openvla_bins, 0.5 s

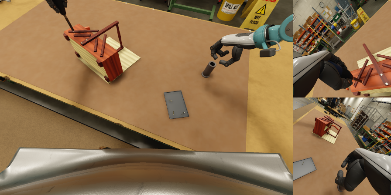R 279 -141 503, -12 53 84, -56 -74 38, 4, tips 18 33 107, 18 61 108, 6 43 74. L -355 -381 524, -4 43 90, -32 85 -41, 25, tips 19 -18 124, 25 -59 125, 6 -57 125. Base. Camera 1354, 0 -46 -89

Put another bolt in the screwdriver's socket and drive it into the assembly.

128 128 128 128 128 128 11 128 128 128 128 128 128 128 128 128 128 132 132 128 126 129 26 128 128 128 128 128 128 128 128 128 128 128 128
